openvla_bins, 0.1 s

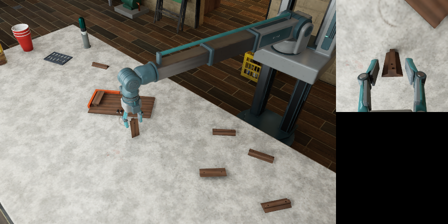R -150 40 1204, -2 70 71, 86 -35 38, 52. Base. Camera 936, 0 -73 -68

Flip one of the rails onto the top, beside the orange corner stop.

128 129 128 142 124 132 138 128 128 128
